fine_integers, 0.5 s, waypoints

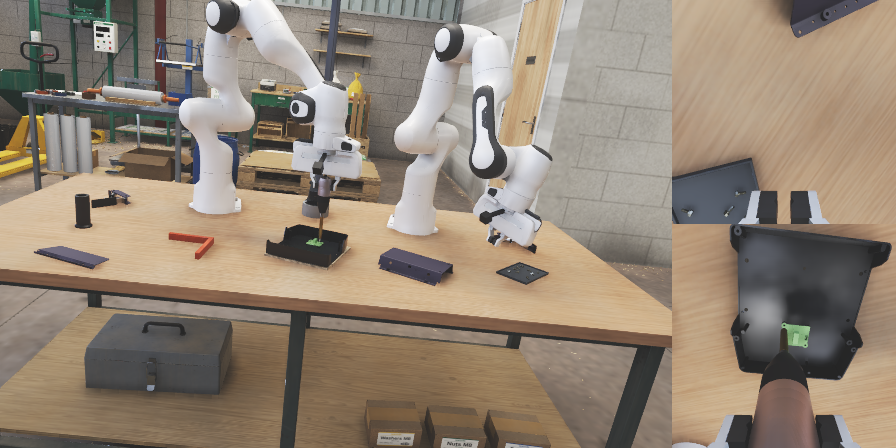R 382 30 204, 0 1 -100, -23 -97 0, 37. L 409 537 100, -6 -26 -96, -81 -55 20, 8. Camera 1781 46 527, -95 2 -30, -1 99 10
38222,3011,20421,-31154,3614,77,3709,40950,53718,10017,25606,-13211,1011,771

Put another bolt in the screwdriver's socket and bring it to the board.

38159,3076,20505,-31181,3597,94,2713,38150,69968,3783,30631,-6977,45,885
